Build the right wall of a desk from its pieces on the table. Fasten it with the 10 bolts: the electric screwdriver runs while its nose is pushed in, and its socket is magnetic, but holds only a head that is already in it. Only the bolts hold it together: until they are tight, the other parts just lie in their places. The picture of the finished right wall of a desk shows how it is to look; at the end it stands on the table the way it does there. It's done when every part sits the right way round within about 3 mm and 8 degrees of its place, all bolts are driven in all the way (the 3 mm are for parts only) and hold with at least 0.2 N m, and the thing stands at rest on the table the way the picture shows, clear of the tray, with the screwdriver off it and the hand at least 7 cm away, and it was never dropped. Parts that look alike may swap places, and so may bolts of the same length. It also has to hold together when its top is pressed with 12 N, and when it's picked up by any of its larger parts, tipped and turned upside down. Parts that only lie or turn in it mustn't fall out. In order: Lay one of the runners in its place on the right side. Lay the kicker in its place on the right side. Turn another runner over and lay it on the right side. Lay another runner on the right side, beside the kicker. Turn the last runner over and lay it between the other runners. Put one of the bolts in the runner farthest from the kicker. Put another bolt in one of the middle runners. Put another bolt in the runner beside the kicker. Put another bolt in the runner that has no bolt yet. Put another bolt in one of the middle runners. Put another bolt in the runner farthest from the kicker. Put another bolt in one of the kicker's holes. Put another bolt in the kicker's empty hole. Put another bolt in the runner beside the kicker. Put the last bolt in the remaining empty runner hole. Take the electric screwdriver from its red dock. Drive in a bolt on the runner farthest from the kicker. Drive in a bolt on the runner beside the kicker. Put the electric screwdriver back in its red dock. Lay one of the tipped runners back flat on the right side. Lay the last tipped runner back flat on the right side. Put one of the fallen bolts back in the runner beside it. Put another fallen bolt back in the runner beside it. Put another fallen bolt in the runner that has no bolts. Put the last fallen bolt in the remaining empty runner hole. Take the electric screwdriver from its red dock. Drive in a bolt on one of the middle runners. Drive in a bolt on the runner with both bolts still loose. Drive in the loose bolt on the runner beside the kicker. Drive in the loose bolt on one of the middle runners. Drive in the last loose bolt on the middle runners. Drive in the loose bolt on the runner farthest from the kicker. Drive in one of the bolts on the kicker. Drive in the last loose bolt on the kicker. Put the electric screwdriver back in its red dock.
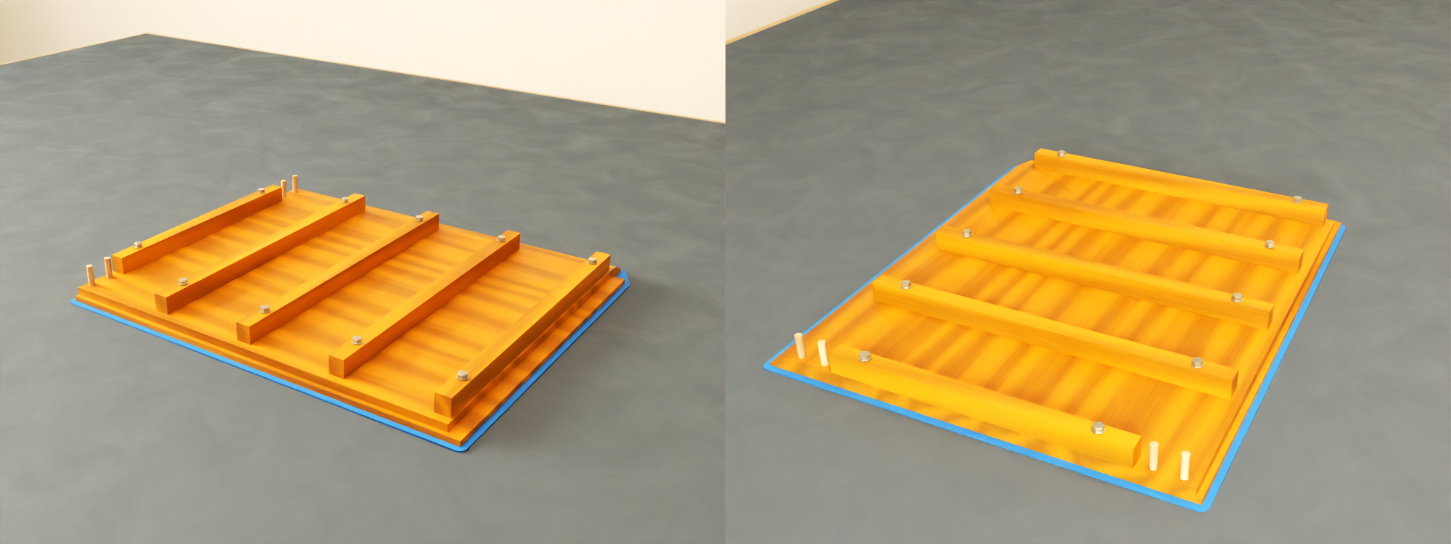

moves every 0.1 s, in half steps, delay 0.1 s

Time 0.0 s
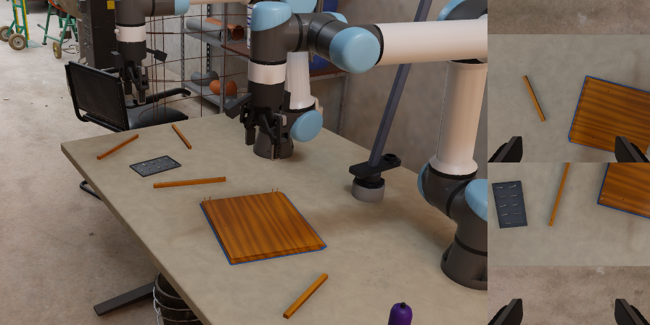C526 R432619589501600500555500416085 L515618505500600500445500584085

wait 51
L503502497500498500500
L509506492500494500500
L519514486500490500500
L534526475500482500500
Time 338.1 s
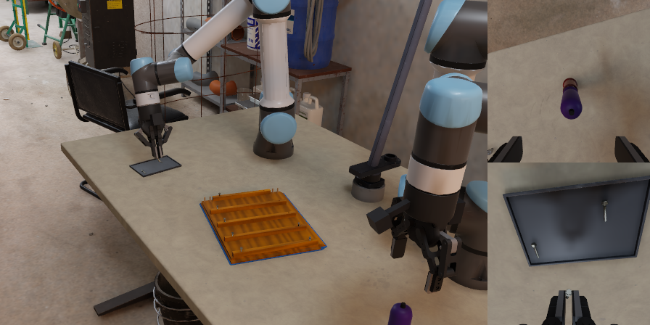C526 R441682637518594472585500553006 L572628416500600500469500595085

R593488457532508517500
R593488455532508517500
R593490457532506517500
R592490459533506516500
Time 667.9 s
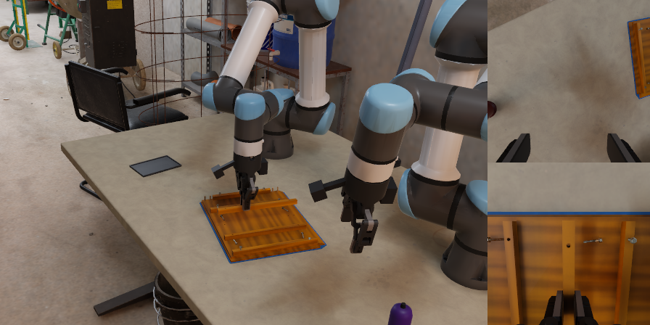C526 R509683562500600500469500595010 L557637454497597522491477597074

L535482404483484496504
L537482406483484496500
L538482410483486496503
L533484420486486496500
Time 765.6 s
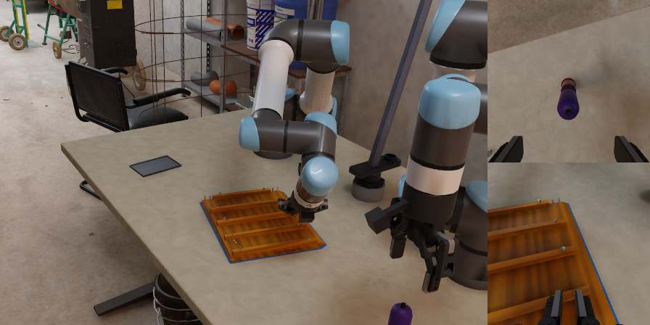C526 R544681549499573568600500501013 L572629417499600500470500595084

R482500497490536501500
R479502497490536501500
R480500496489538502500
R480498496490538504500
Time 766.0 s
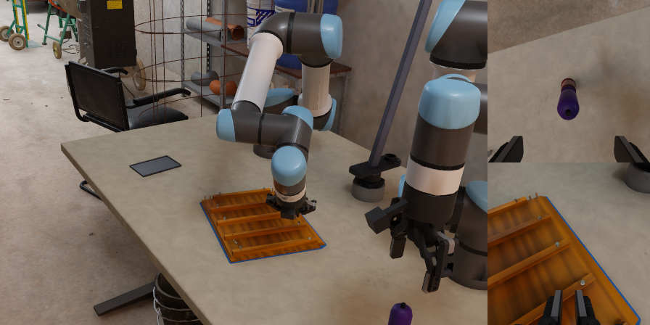C526 R539681548516579560596500474013 L572629417499600500470500595084

R479498497490536504500
R479500497490536504500
R479500497490538506500
R479500497490536506500
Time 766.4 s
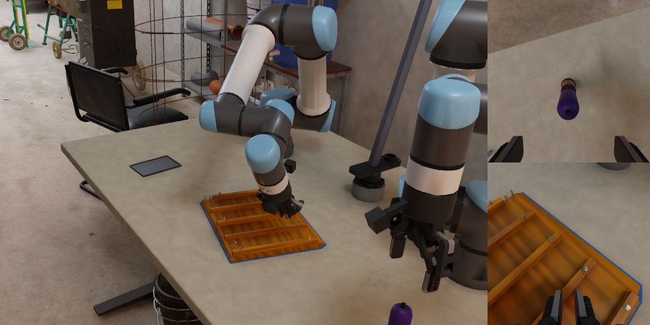C526 R535681548529583547585500448013 L572629417499600500470500595084

R479500497491536505500
R479498497493536507500
R479498497493538507500
R478498496491538508500
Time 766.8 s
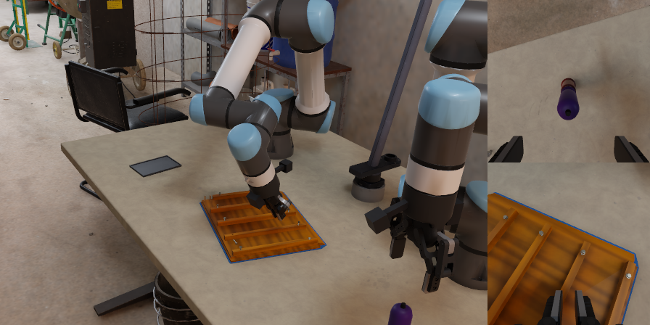C526 R530681547536587533568501426013 L572629417499600500470500595084

R478500496492536509500
R479500497495536510500
R479500497495536510500
R476500497495538510500
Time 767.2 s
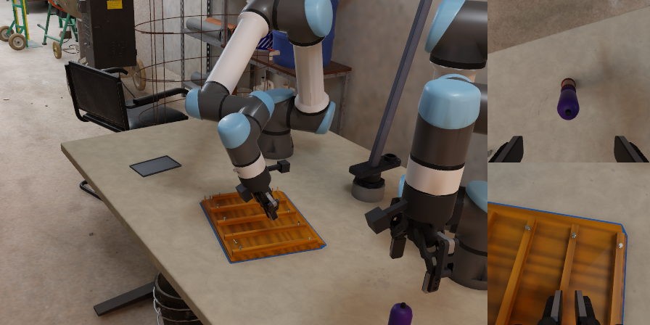C526 R526681546537591519545500410013 L572629417499600500470500595084

R476498497495536510500
R478498496495536510500
R479500497498536510500
R479500497499536511500
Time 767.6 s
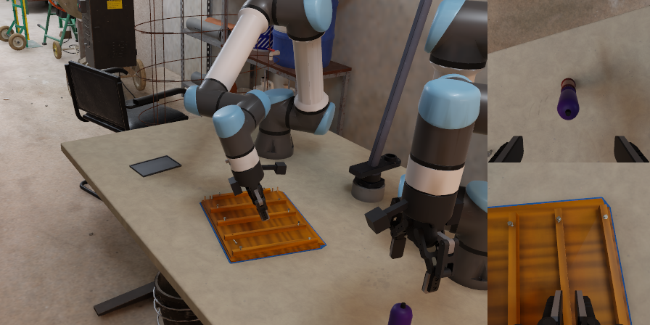C526 R520681546534594506518500402013 L572629417499600500470500595084

R477500499499538511500
R477498499499536511500
R477500499501536510500
R477500499501536510500
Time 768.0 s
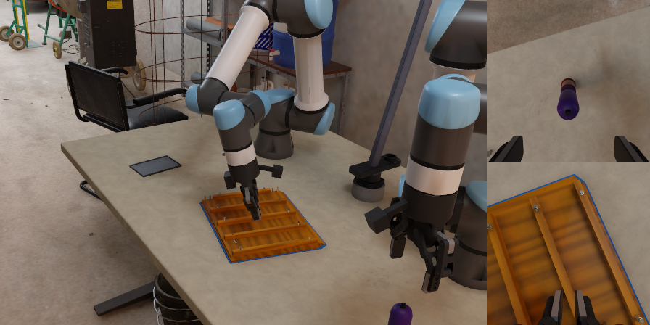C526 R516680545527596498490500401013 L572629417499600500470500595084

R477500499501536510500
R476498497502536511500
R477498499504536510500
R477498499505538509500
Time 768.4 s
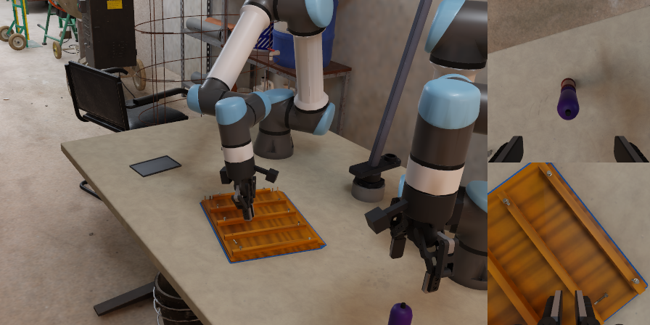C526 R511680545518598493463500407013 L572629417499600500470500595084

R477500499505538509500
R477502499505536509500
R476500497505536509500
R476500497508536509500
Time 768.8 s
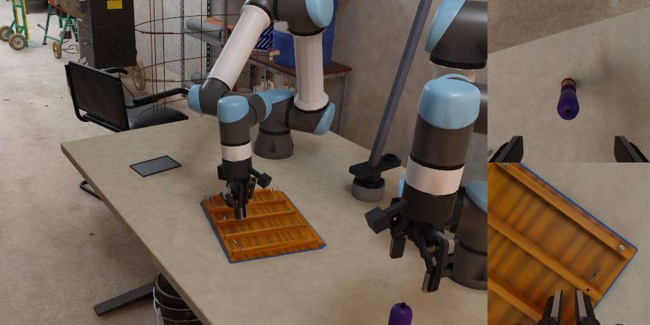C526 R506680545510599493438500421013 L572629417500600500470500595084

R479500497508536509500
R479502497507536507500
R480506499507532505500
R484512500507526505500
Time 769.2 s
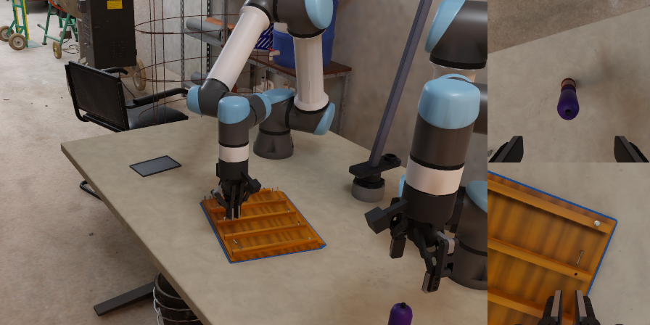C526 R501680544502600496419500441013 L572629417500600500470500595084

R490512501504516504500
R494512500501508501500
R497510500500504500500
R500506500
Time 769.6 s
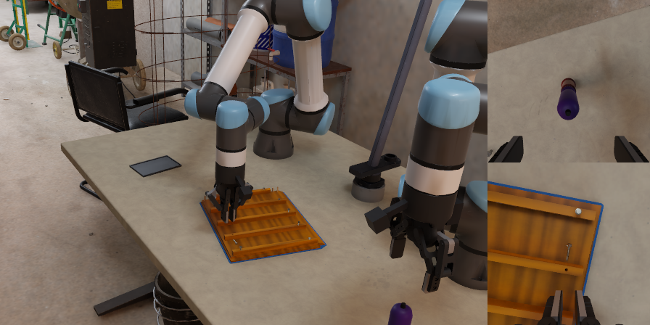C526 R498683544500600500412500453013 L572629417500600500470500595084

hold
hold
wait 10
R500500500501500501500
R503502497505502503500
